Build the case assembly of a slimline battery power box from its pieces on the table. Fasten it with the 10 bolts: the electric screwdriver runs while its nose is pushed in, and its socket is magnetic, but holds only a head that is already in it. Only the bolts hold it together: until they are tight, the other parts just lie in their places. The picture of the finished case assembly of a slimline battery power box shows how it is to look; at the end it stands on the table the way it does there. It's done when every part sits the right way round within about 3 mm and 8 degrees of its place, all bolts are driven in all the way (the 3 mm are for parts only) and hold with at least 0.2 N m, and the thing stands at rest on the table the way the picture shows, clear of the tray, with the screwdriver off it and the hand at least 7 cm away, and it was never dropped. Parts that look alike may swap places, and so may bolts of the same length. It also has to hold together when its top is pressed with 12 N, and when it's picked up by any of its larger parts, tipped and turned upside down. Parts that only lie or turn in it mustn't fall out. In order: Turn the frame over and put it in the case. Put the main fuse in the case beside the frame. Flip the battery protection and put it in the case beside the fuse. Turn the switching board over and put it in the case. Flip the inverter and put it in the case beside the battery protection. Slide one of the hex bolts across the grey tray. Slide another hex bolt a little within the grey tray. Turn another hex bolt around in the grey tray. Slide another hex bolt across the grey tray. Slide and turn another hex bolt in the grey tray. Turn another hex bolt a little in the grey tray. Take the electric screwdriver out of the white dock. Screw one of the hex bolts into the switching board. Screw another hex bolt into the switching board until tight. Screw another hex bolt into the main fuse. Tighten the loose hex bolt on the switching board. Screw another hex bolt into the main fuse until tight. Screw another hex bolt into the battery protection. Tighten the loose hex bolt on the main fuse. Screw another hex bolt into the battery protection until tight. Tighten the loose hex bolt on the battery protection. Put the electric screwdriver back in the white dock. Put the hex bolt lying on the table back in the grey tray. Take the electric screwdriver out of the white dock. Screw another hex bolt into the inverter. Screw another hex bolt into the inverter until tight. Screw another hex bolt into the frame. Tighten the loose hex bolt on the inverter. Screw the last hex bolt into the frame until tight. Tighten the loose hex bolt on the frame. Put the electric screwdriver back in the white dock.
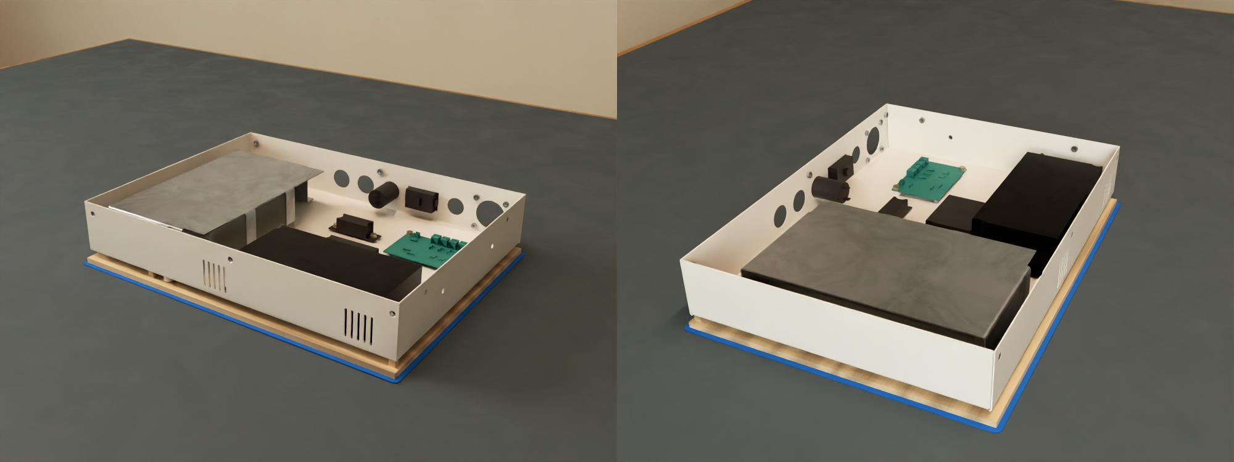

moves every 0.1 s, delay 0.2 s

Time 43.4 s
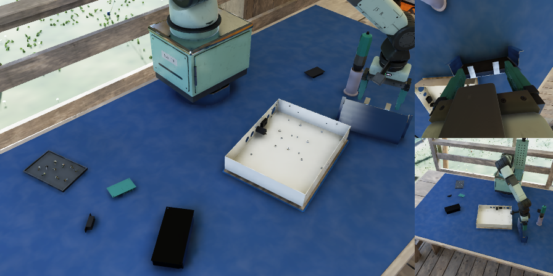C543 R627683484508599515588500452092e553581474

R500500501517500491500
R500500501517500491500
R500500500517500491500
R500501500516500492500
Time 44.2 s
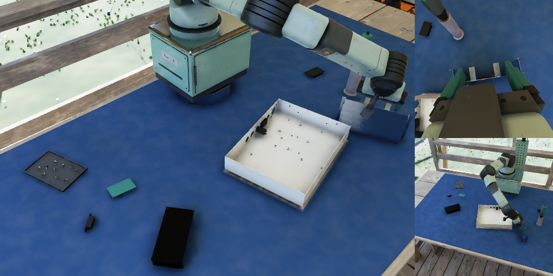C543 R628683484531576557588500452092e535604454

R500500501502500499500
hold
R500501500
hold
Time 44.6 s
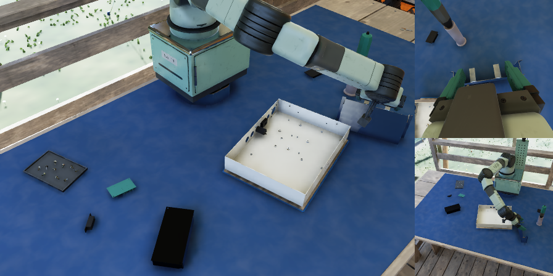C543 R628682485534571562588500453092e534607453

hold
hold
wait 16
R501502502
R502504504
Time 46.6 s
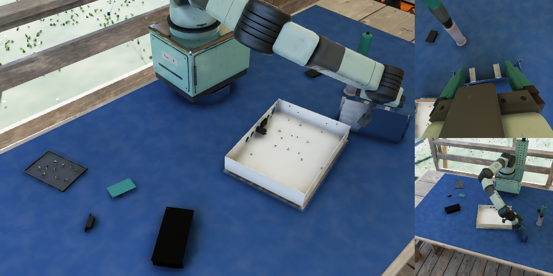C543 R628683484534571562588500453092e534608453

hold
hold
R500500499500500500460
R500500499500500500460
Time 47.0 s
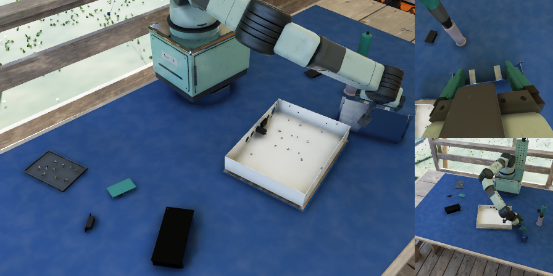C543 R628684486533571562588500453092e535608453

R500500500500500500460
R500500500500500500460
R500500500500500500460
R500500500500500500490
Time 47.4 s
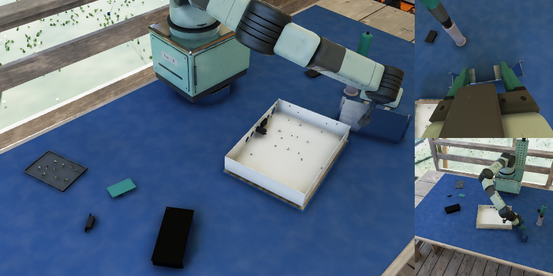C543 R628684485533571562588500453071e535608453

R500500500500500500490
R500499500500500500490
R500497500
R500491500
R500485499
R500486499
hold
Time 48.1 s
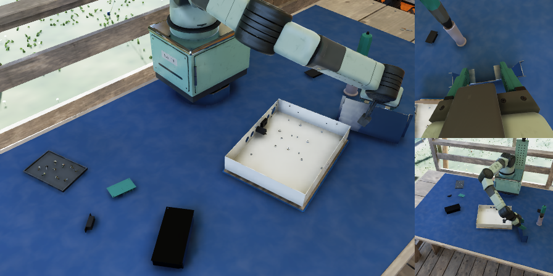C543 R628682485533571562588500453071e534606453

hold
hold
hold
R500499500
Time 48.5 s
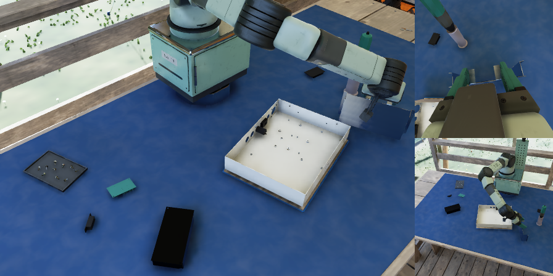C543 R628679485533571562588500453071e534605453

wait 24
R499495500498500501500
R498485499495501503500
R497475498490501505500
R495469494486501507500
R491470492485501508500
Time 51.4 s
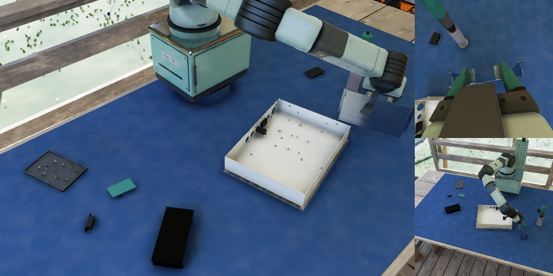C543 R627673485531577556588500452071e534596456

R487474489484501509500
R481481485484501510500
R476491481484501510500e497468516
R472499477484501509500
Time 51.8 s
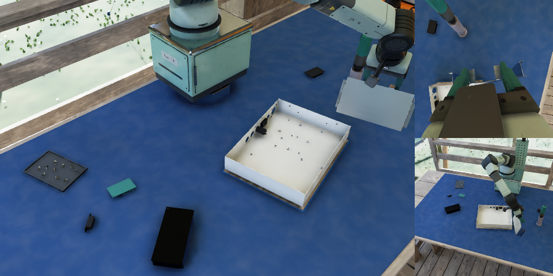C543 R622663480521591536587500450071e536576464

R469503475484502509500
R467504476483502510500
R465505478483501510500
R463506480484501510500
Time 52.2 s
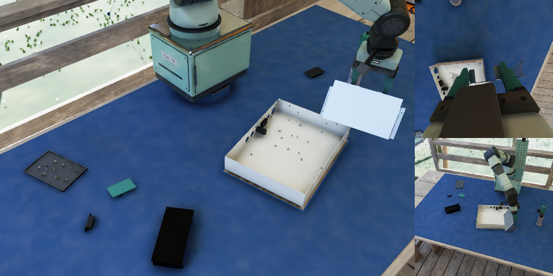C543 R609664470508599513585500448071e534565470

R462507480484501510500
R461507482483501511500
R460506483483502511500
R459506484484502510500
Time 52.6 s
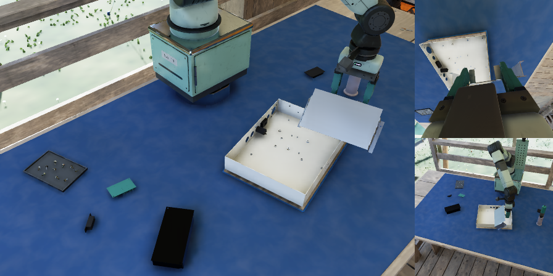C543 R593667462494599489585500447071e535556479

R457507485484501511500
R457509487484501511500
R457511488484501511500e514501511
R461518490484502511500
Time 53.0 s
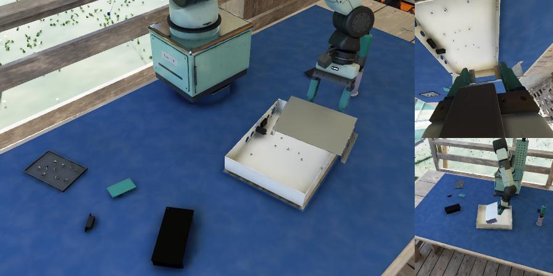C543 R575670455479592467584499445071e538552486

R467528493484502512500
R476538495484501511500
R485544497486501510500
R492543500490501507500
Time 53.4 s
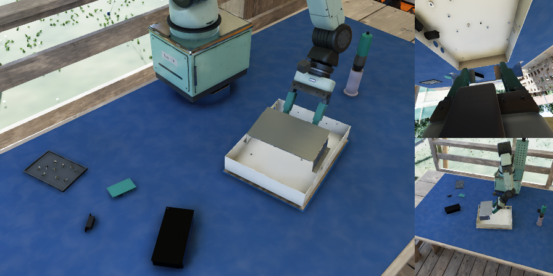C543 R561681452465578448582499443071e550560488

R496541501494501504500
R499534500e516534493
R500527500
R500518499
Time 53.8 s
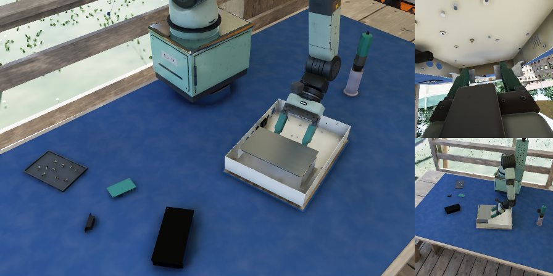C543 R559698451460571442582499442071e562578486

R500508500
hold
hold
hold
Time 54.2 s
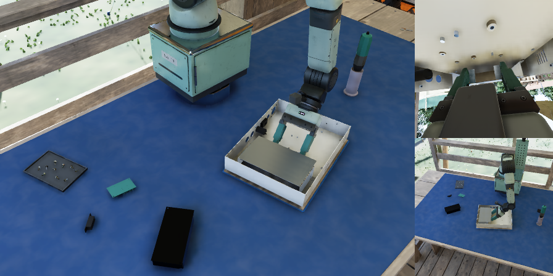C543 R559703451460571442582499442071e564582485

hold
hold
hold
hold
hold
hold
hold
hold
R500499500499500501500
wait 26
R501500499
R503501497500499501500
R505502495
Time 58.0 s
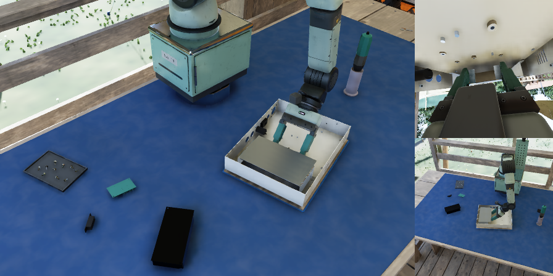C543 R559703451459570442582499442071e564583485

R504502496
hold
R501501500
hold
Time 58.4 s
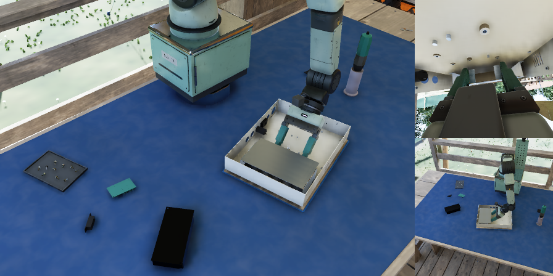C543 R560704450459570442582500443071e564584485

hold
hold
hold
hold
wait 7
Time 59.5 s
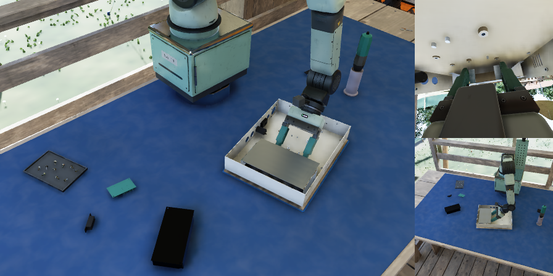C543 R561704450459570441582500443071e564584485

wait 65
R499500500500500500514
R499500500500500500512
hold
hold
R502496503
R507488509
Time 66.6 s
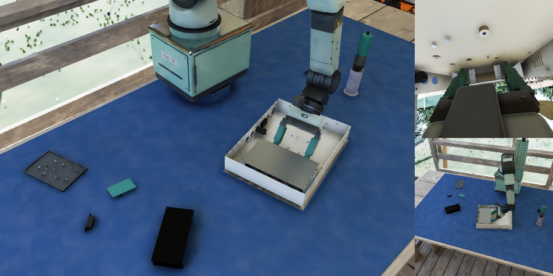C543 R560704450459570441582500443083e564584485

R508476509500501500500
R504463502499505501500
R493462489499508501500
R480472473498510501500
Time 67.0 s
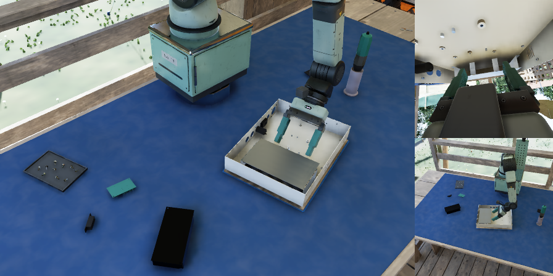C543 R562695452457570442581500441083e562577488

R470486462498511502500
R465494458498511502500
R463498459498510502463e480505475
R460500460498510502500
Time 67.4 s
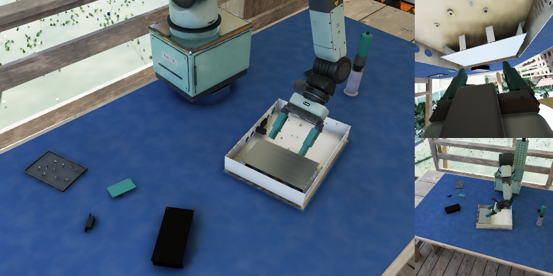C543 R552687439448567448571500429083e554572482

R458501462498510502500
R456501465498510502500
R455500468499510502500
R454499470499510502500
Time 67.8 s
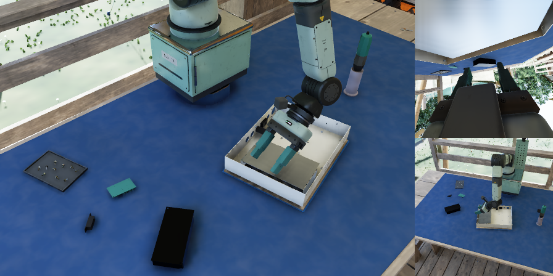C543 R534687422438564455559500419046e546575472

R454499473498509502500
R453499474498509502500
R452499477499509502500e475507482
R449498480499510502500
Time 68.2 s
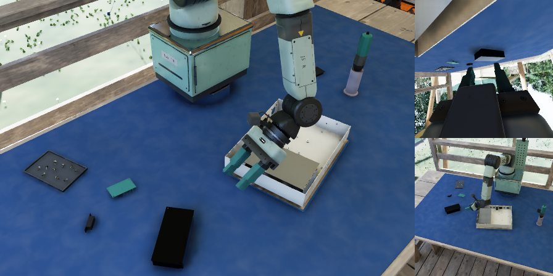C543 R514687410431562463547500412046e537578464

R448498482499510502500
R448499483499510503500
R446499486499510503500
R447500490499509502500
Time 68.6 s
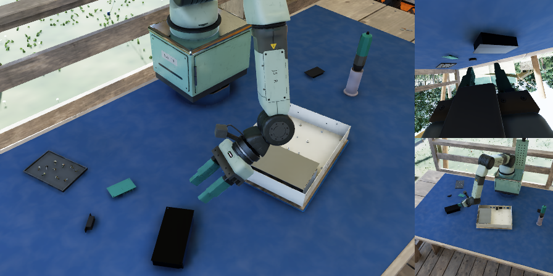C543 R492686402424559473533500406046e527581457

R445500493499509502500
R446499495499510502500
R446499496499510503500e470509489
R445502498500510503500
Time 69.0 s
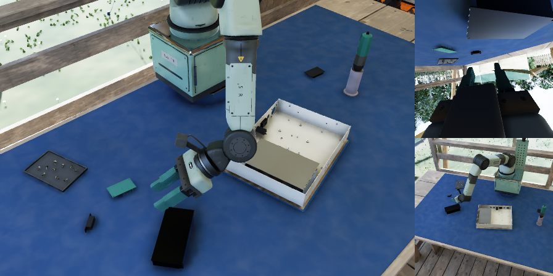C543 R469686399419556484519500402046e516584452

R447509500500510503500
R454521501500511503500
R466531501499510502500
R477535502499508502500
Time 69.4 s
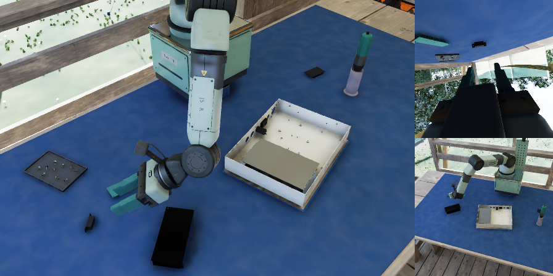C543 R447690398415552497504500400046e504593447

R484534502500507502500
R487526501
R490516501500502501500
R495507500
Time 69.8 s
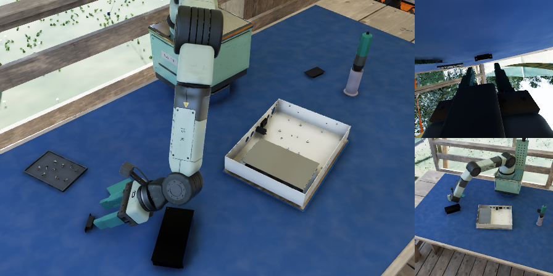C543 R439704399414550506493500400046e498609444

hold
hold
hold
hold
hold
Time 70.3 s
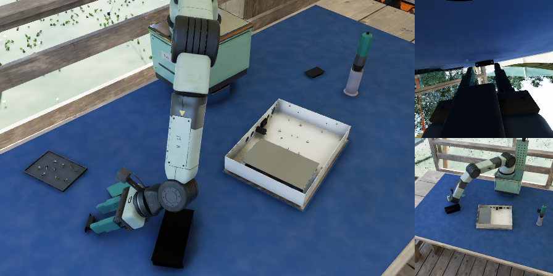C543 R437706399413550506493500400046e498611444

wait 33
R497501500
R491504500
R488506500
R490505500
R495503499
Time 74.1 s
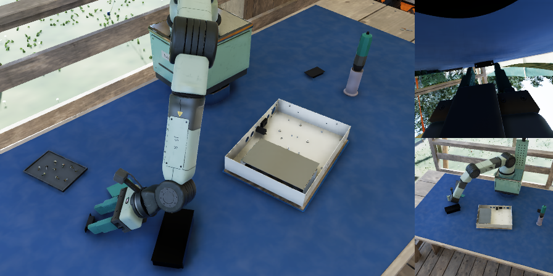C543 R434707399413550506493500400046e496613444

hold
hold
R500500500500500499460
R500500500500500499460
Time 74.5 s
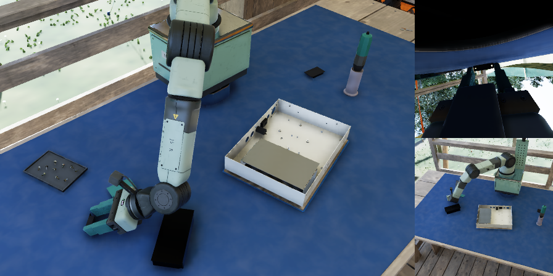C543 R433708399413550506493500400046e495614444

R500500500500500500460
R500500500500500500468
hold
R500498500
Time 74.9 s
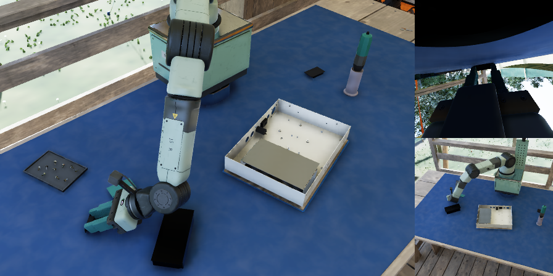C543 R433708399414550506493500400031e495614444

R500495500
R499490500
R499486500
R500489500
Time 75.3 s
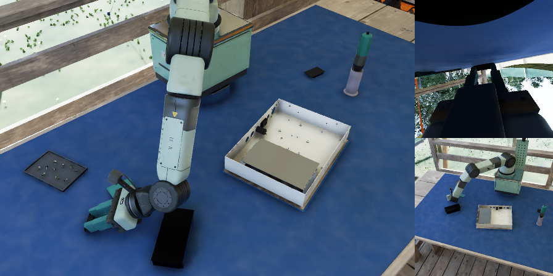C543 R433706399414550506493500400031e495611444

hold
hold
hold
hold
hold
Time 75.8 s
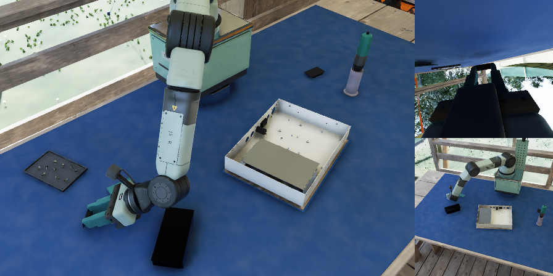C543 R433703399414550506493500400031e495609444

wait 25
R501496500500498501500
R504487500499494502500
R509478500499490503500
R515472500500486504500e524467507
R521470501501483504500
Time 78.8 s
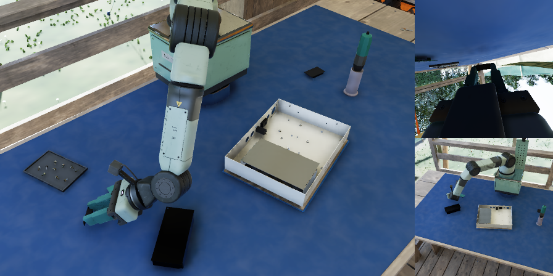C543 R435698399412548498501499400031e500603445

R526472501503482504500
R530478500505482503500
R536485500507482502500
R540491502509483502500
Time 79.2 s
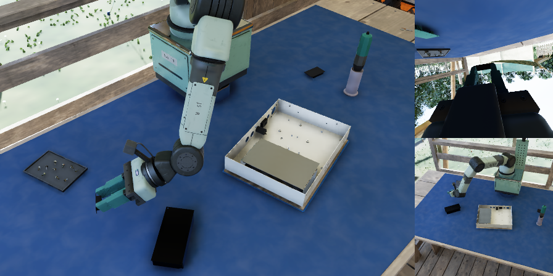C543 R445686399413544477527504404031e513589450

R544496503510483502500
R544500504511485501500e518487511
R545501504513485500500
R543500506514486500500
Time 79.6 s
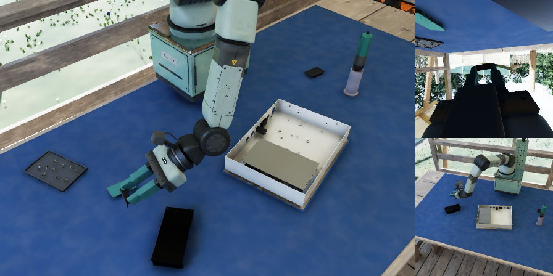C543 R463684400420547463550518415031e523583455

R544500508515487499500
R542500510515488499500
R541500511516488499500
R540500512516489499500
